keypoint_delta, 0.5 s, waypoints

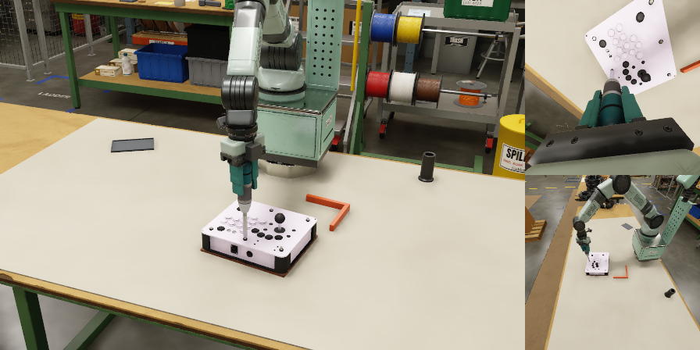R -39 624 1183, 3 100 -3, 72 0 70, 33. Camera 829, 0 45 89, 100 0 0

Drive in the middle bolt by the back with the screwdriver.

R501507501523500523476500477
